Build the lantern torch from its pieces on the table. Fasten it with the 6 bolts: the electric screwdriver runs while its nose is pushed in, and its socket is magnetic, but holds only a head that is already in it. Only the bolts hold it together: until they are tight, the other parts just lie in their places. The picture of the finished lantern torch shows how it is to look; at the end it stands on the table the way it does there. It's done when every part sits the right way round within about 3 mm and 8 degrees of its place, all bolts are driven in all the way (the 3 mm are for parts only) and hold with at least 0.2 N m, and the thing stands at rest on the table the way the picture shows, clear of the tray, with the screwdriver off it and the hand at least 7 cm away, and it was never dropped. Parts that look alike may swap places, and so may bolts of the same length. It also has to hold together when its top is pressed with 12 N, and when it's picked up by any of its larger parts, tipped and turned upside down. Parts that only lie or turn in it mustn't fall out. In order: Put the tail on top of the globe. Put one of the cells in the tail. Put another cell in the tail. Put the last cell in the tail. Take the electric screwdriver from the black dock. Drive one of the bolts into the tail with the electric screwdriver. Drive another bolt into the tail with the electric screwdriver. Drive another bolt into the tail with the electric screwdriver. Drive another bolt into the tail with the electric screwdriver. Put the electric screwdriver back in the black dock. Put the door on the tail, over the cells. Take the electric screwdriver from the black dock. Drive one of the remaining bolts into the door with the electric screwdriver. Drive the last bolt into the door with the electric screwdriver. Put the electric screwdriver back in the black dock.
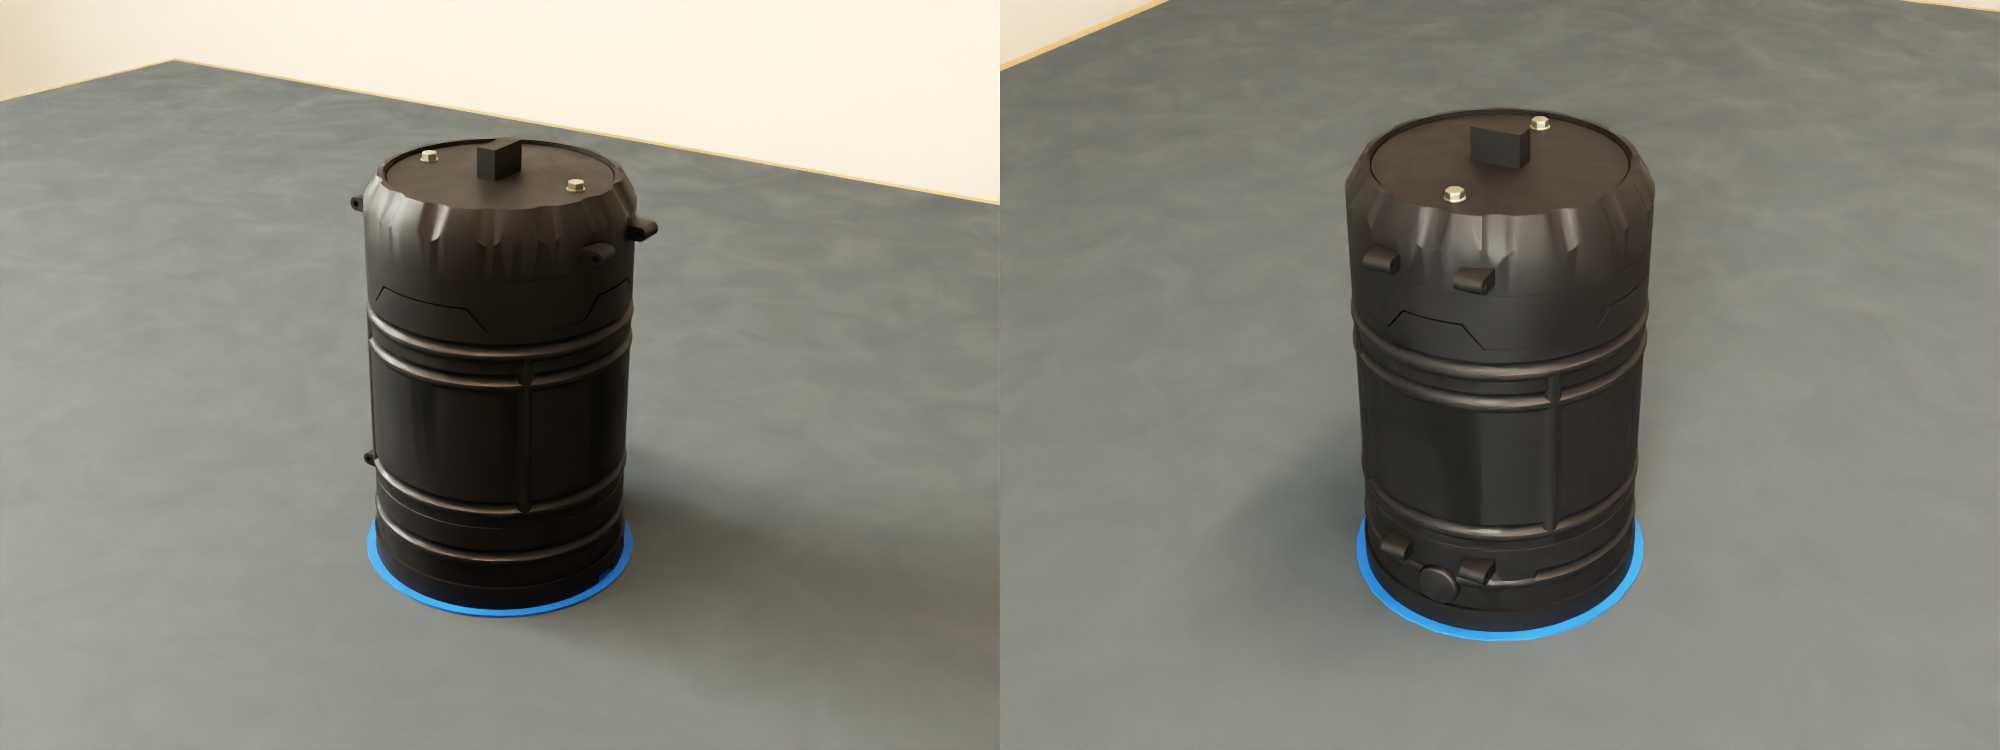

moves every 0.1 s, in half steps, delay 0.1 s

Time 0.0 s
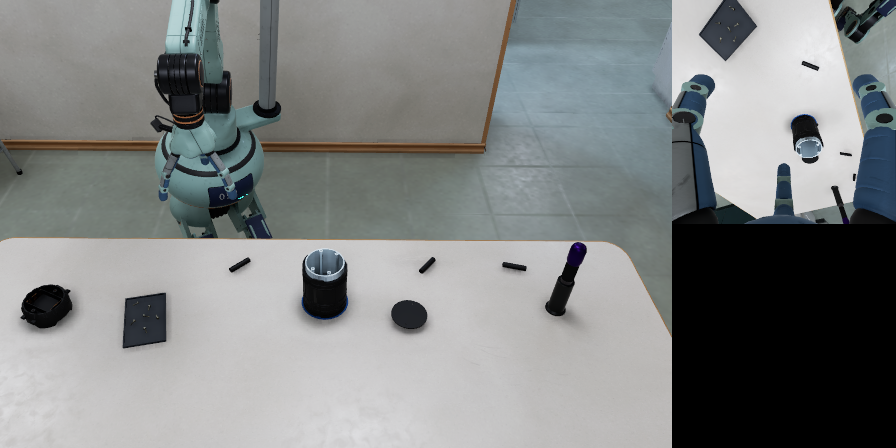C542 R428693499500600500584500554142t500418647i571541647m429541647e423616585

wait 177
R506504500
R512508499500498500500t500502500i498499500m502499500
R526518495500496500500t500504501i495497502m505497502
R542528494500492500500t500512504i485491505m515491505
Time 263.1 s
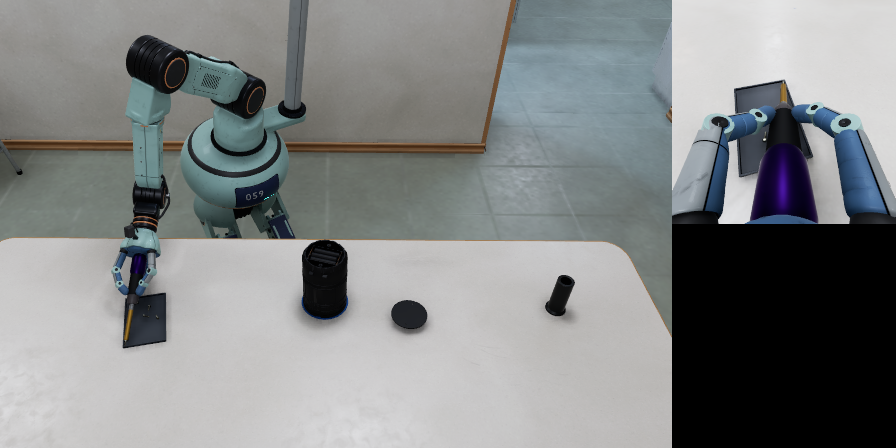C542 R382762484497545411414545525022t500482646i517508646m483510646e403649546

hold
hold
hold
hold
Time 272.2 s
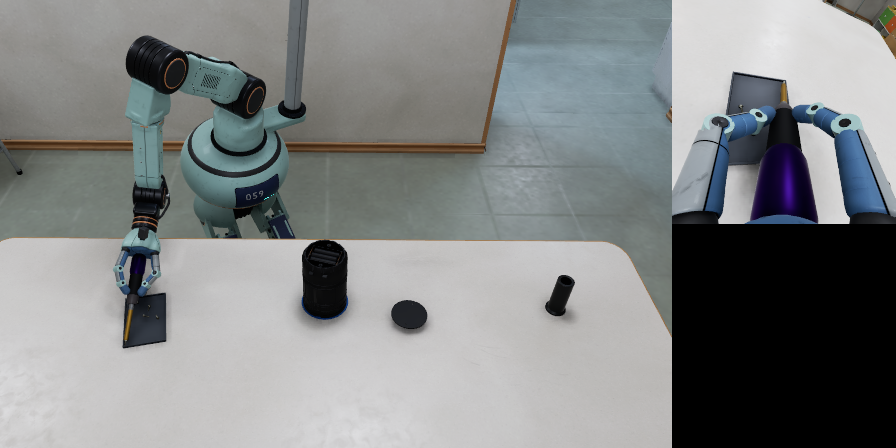C542 R382762484497544410402516511022t500482646i516508646m483510646e403649546

R496500498501518470500
R496500498503518470500
R498500500503518470500
R498502500501518470500
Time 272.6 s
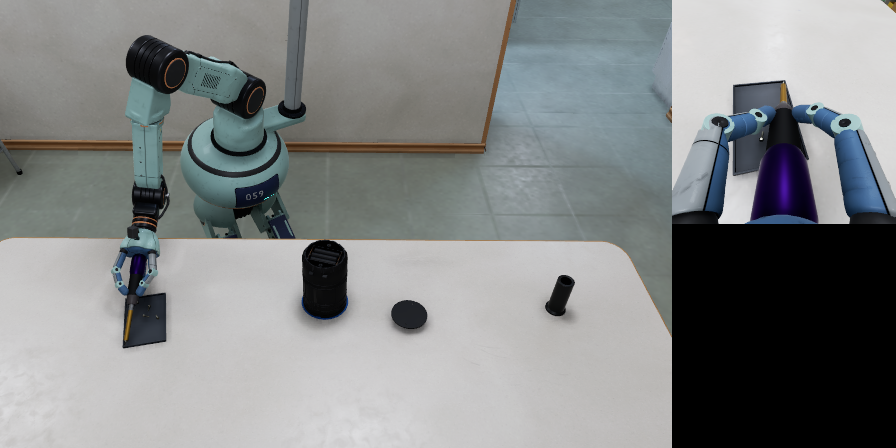C542 R382762483497545411412540523022t500482646i516508646m483510646e403649546

R496502498501518470500
R496500498501518470500
R498500498501518470500
R498502498503518470500
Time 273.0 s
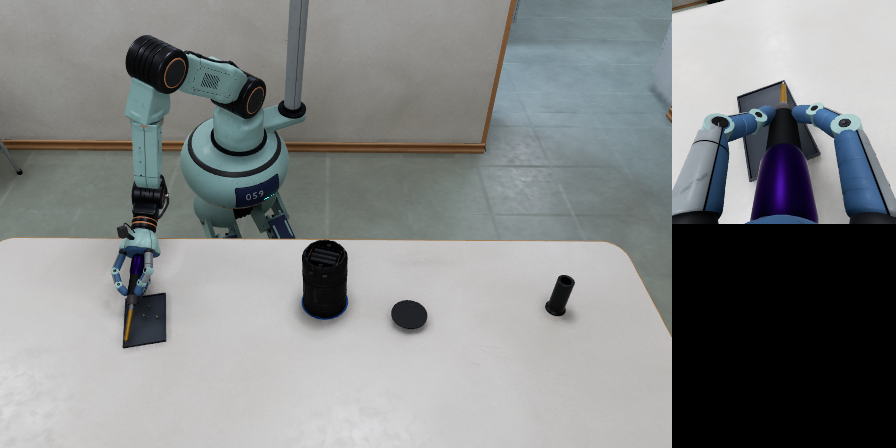C542 R382762483498545411426560532022t500482646i516508646m483510646e403649546

R496502498503518470500
R496502498501518470500
R498502498502518468500
R498502498501518470500i462481468
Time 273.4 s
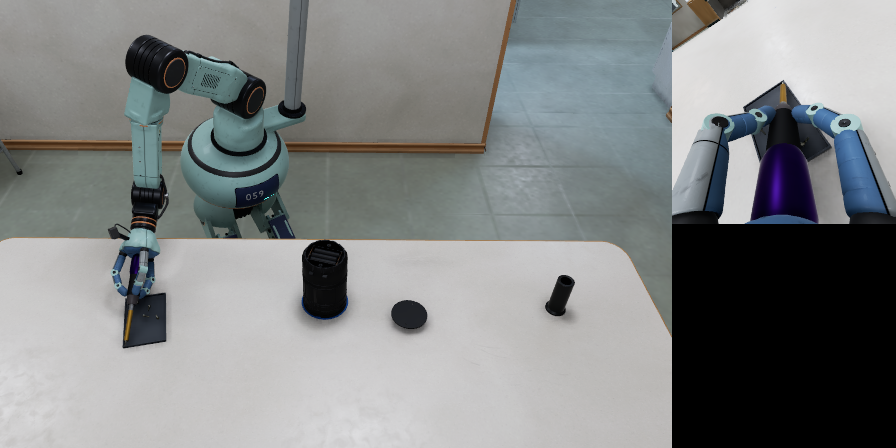C542 R382762483498545411446575539022t500482646i516508646m483510646e403649546

R498502498503516472500
R498502498503514474500
R498502498503510484500
R498502498502506494500
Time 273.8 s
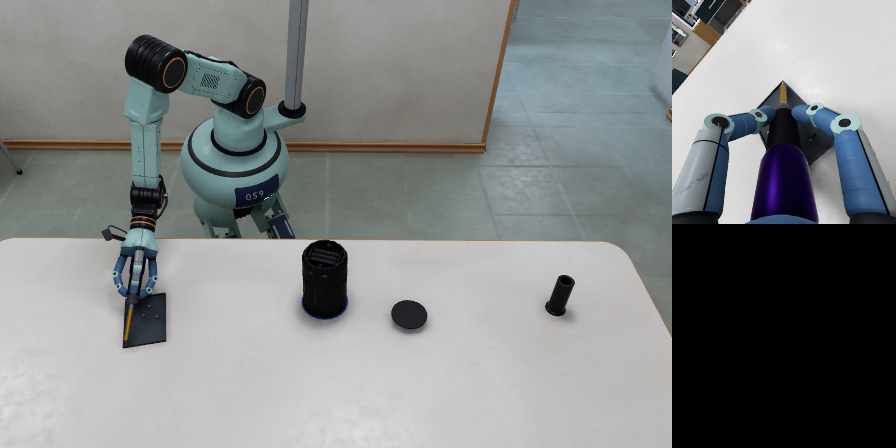C542 R382762483499545411464583542022t500482646i516508646m483510646e403649547

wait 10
Rt501532479m540478464
Rt501532479
Rt501532479
hold
hold
hold
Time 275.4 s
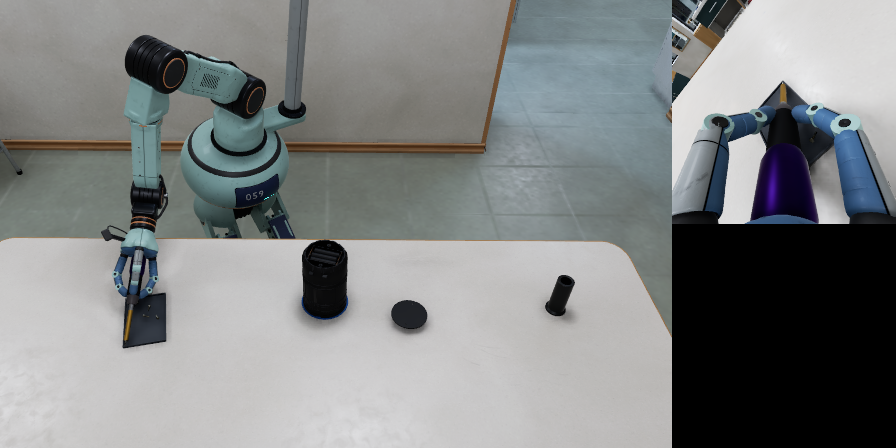C542 R382762483498545410468584543022t500482646i516508646m483510646e403649546

R500500500
R500494502
R502486504504502500500
R506472504510502500500t501531480
R510458498516502501500t501531480
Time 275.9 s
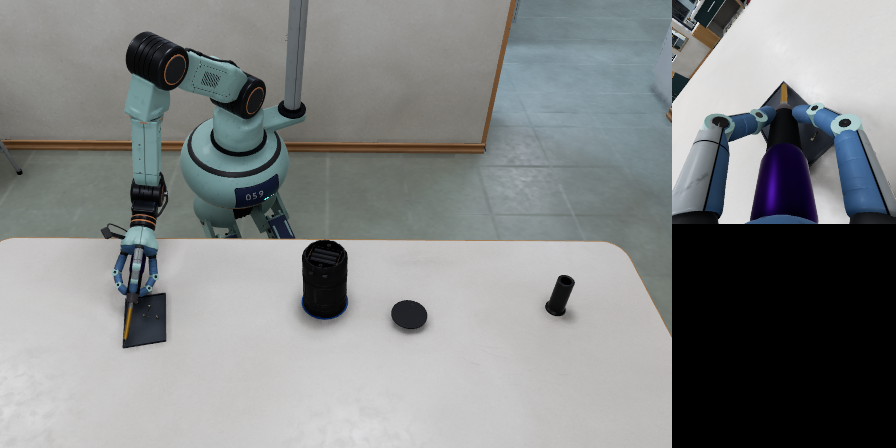C542 R382760484498545411468584544022t500482646i516509646m483511646e403647547

R511448488526500499500t501531480
R511442481536498498500t501531480
R507440474540500498500t501531480
R505446474538500500500t501531480
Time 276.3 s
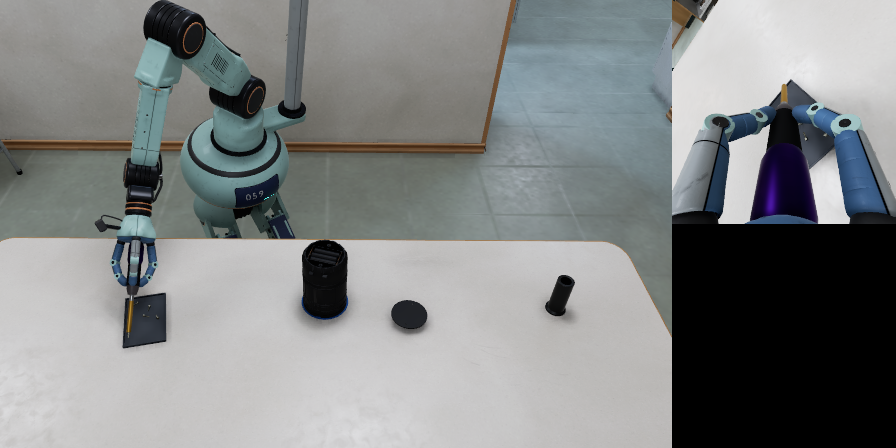C542 R385749481499564423469573561021t500482646i516509646m483511646e413634557

R503454476534500502500t501531480
R501460478528502501500t501531480
R503466478526502499500t501531480
R505470478524500499500t501531480
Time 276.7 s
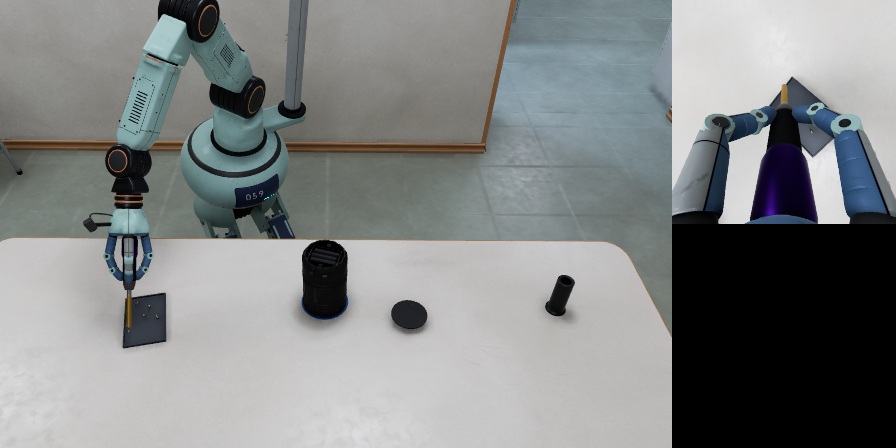C542 R385740476498580441469556577021t500483646i516509646m483511646e420627564

R507474476524500499500t501531480
R505472472528500499500t501530480
R506472468534500498500t501530480
R506470462540500498500t501530480
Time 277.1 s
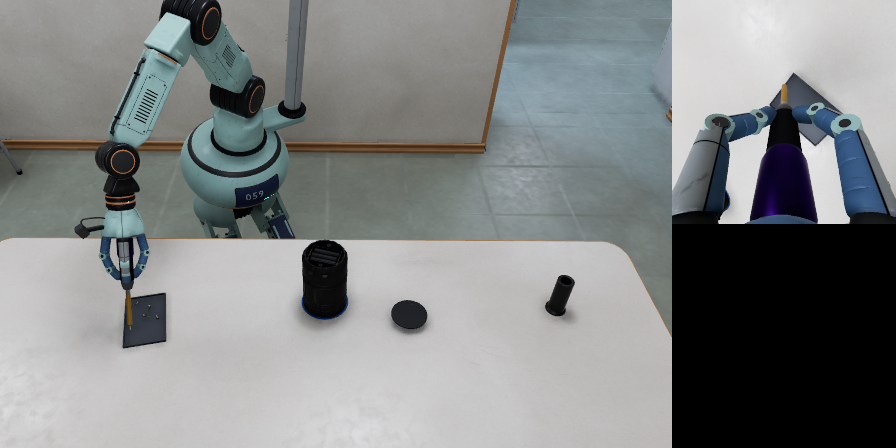C542 R387734471499590457468540586021t500483646i516509646m483511646e422629562

R504472456544502500500t501530480
R502478456542502500500t501530480
R504484460536500500500t501530480
R504488466530500499500t501530480i462481467
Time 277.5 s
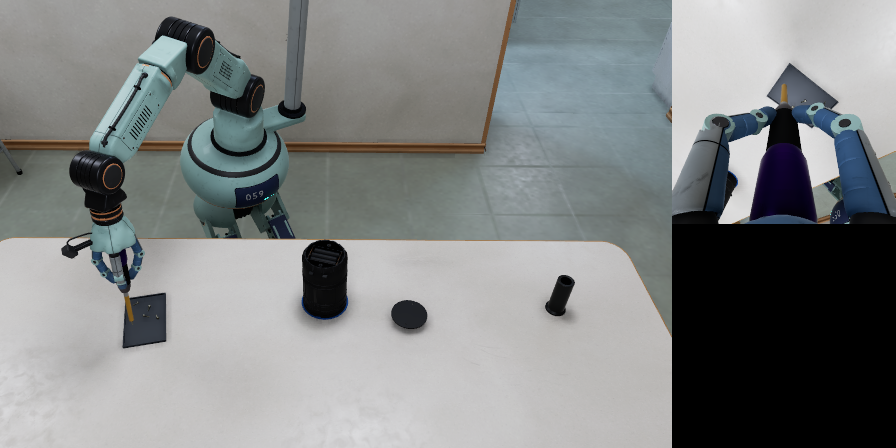C542 R388729463500599488469512594021t500483646i516509646m484511646e419639550

R503492476520500499500t501530480
R503494486512500501500t501530480
R502496494t501530480
Rt501530480m539476464
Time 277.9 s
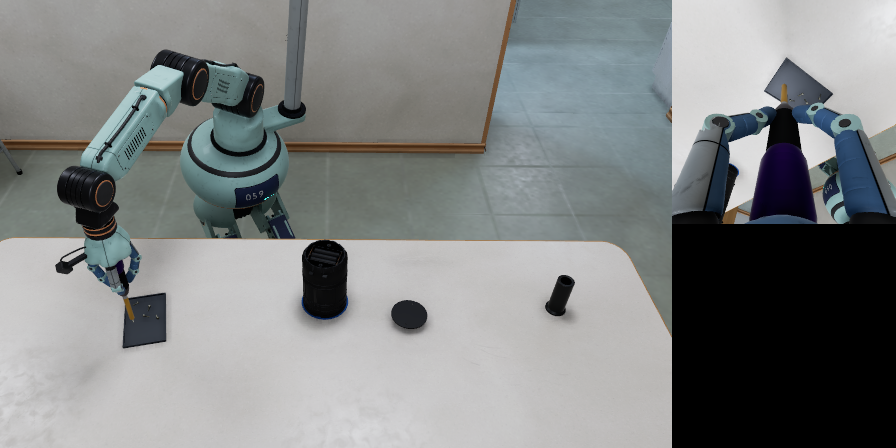C542 R388728459500600502469498595021t500483646i516509646m484511646e416653539

Rt501530480
Rt501530480
Rt501530480
Rt501530481
Rt501530481
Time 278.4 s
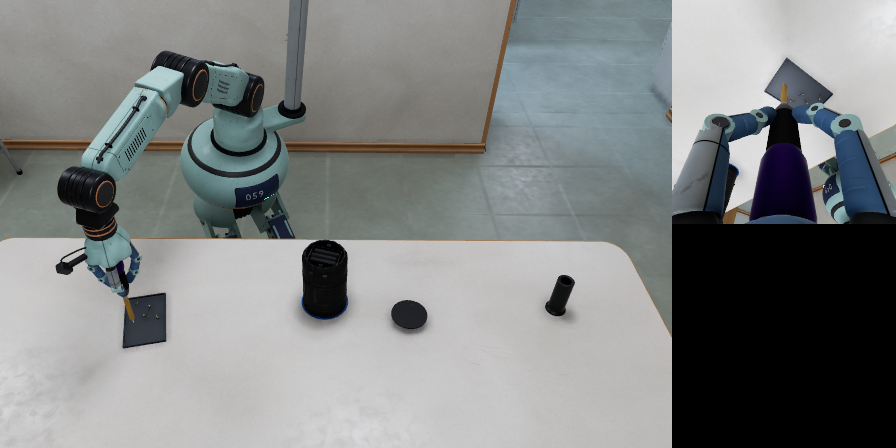C542 R389728458500600502469498595021t500483646i516509646m483511646e416654539

Rt501530481
Rt501530481
Rt501530481
Rt501530481
Rt501530481
Rt501530481
R506496502t501530481
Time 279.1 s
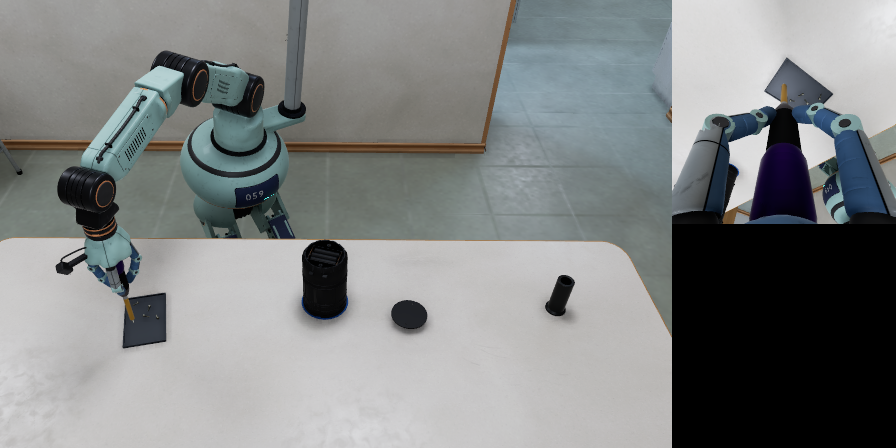C542 R389728458500600502469498595021t500483646i516509646m483511646e416654539

R516492505500498500500t501530481
R535484512500496500500t501530481
R553478521500492500500t501530481
R567474525500488500500t501530481
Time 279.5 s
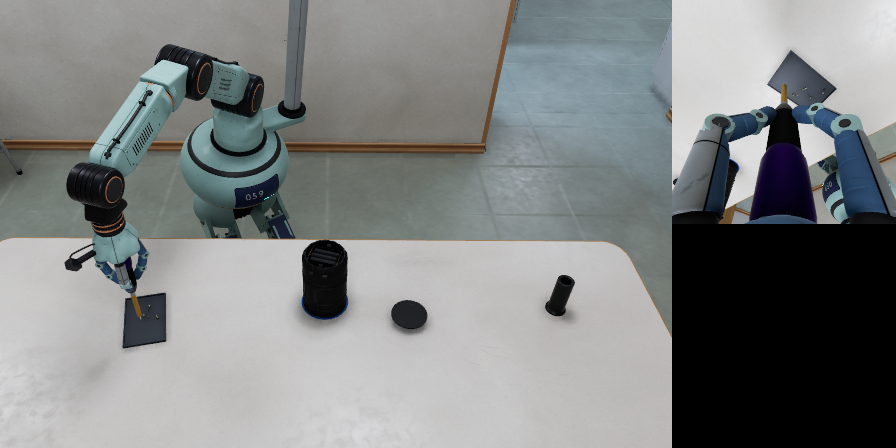C542 R392726460500600502468498595021t500483646i516509646m483511646e418651541

R577470530500486498500t501530481
R581468532500484498500t501530481
R582466534500484500500t501530481
R584466534500484500500t501530481
